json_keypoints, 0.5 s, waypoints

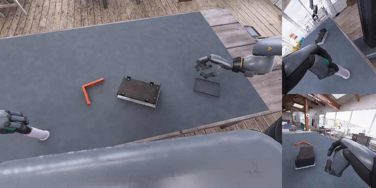R 448 -324 186, -6 62 -78, 83 47 31, 3, tips 17 32 107, 25 60 109, 6 44 75, -13 40 66. L 288 466 167, 2 -1 -100, -26 96 -1, 27, tips 18 -25 124, 25 -67 125, 6 -70 125, -14 -61 121. Base. Camera 112 -8 691, 45 -6 -89, -12 -99 0
{"right": {"points": [455.7, -398.8, 280.1, 438.8, -329.5, 182.9, 457.7, -318.8, 190.0], "thumb": [17.1, 32.4, 107.4], "index": [25.1, 59.8, 108.5], "middle": [5.6, 43.7, 74.7], "ring": [-13.1, 40.4, 66.5]}, "left": {"points": [285.1, 467.2, 286.9, 281.8, 488.9, 166.6, 294.0, 443.9, 167.2], "thumb": [18.0, -25.4, 123.8], "index": [25.3, -67.0, 124.5], "middle": [5.6, -70.1, 124.7], "ring": [-13.9, -61.4, 121.3]}, "base": [0.0, 0.0, 0.000]}

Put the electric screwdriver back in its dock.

{"right": {"points": [456.1, -398.9, 279.1, 438.6, -329.7, 181.9, 458.3, -318.5, 189.2], "thumb": [17.2, 32.4, 107.4], "index": [25.3, 60.6, 109.0], "middle": [5.6, 43.7, 75.4], "ring": [-13.2, 40.4, 66.3]}, "left": {"points": [286.2, 467.3, 287.3, 279.4, 498.5, 166.9, 297.0, 434.0, 167.7], "thumb": [17.3, -12.3, 122.9], "index": [26.5, -79.9, 124.6], "middle": [5.6, -81.9, 124.7], "ring": [-15.1, -78.0, 121.3]}, "base": [0.1, -0.1, 0.000]}
